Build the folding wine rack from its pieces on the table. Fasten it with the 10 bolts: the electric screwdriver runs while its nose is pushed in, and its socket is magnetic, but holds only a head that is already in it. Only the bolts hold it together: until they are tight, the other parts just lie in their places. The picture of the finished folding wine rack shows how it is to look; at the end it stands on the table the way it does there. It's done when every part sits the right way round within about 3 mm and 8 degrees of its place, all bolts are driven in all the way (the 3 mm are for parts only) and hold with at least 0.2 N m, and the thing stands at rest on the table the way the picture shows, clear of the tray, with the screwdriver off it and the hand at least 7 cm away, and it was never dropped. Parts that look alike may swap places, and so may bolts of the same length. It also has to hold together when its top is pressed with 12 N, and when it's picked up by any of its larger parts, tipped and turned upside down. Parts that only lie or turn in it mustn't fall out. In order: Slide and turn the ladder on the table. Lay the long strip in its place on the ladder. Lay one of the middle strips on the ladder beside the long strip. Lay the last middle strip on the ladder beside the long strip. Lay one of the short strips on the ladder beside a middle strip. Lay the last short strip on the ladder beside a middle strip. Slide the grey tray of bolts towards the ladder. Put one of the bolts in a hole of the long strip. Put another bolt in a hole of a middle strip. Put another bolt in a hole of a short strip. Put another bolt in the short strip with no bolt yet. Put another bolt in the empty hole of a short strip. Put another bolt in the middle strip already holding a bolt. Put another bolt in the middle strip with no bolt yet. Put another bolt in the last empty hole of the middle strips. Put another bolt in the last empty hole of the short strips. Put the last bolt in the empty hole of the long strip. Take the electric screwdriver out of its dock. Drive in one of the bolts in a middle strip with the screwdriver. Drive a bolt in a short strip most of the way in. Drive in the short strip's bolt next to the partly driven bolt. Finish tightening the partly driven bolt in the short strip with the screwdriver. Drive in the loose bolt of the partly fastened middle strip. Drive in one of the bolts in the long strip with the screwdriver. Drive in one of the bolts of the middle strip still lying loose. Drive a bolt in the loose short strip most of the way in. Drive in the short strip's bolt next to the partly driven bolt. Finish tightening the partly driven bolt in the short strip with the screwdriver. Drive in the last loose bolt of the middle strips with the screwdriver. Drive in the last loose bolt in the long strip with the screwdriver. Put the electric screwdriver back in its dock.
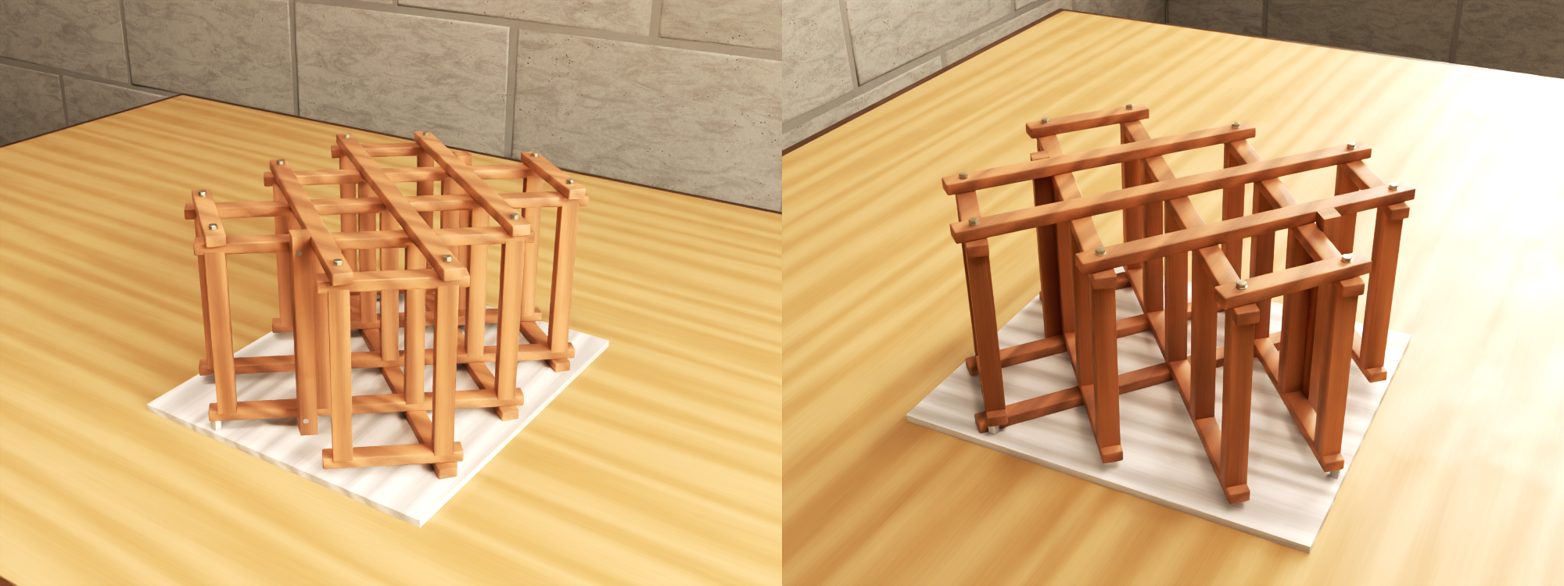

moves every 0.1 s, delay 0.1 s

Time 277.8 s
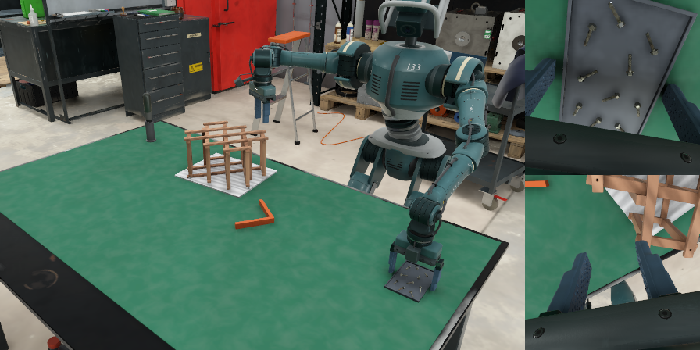C527 R497644643499600499452500588046e506603717 L599709502499600501578501437106e647628553

hold
hold
hold
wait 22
L500499501
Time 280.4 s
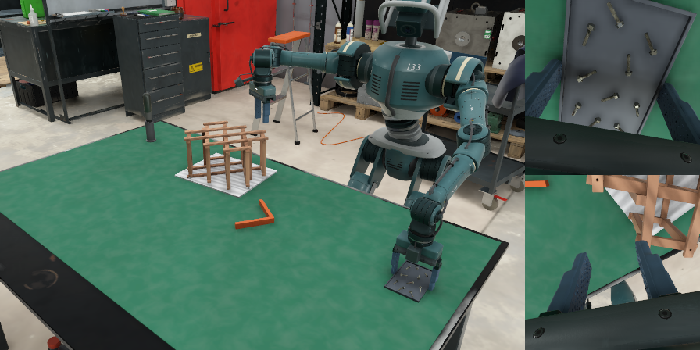C527 R497643643499600499452500588046e506603717 L600709502499600501578501437095e647628553

L500498501
L499496503
L498495506
L496493509
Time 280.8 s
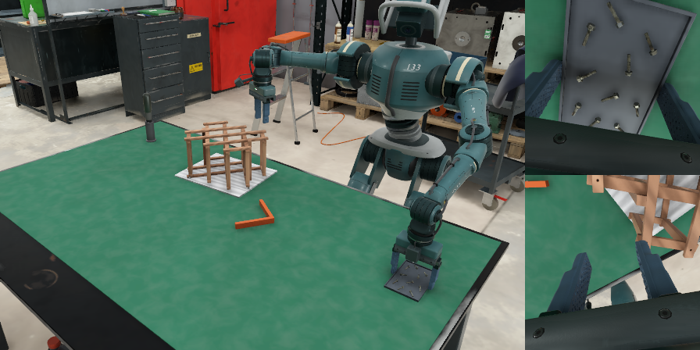C527 R497644642499600499452500588046e506603717 L600709503499600501578501437096e648627553

L496492511500499500500
L495493514
L494492518500499500500
L492492521500498500500
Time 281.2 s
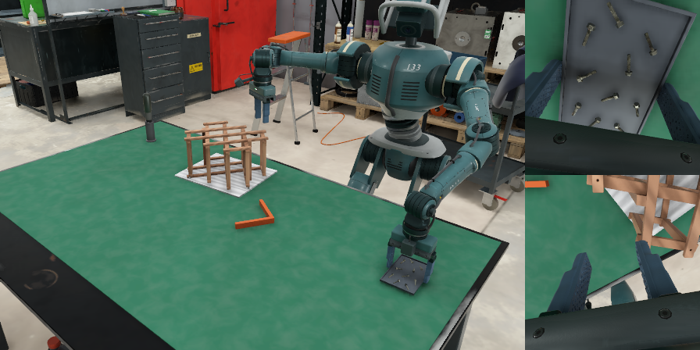C527 R497644642499600499452500588046e506603717 L597708509499600501579501439095e653625551

L491494522500498500500
L491497523500498500500e504494497
L492497523
L492496523500498500500
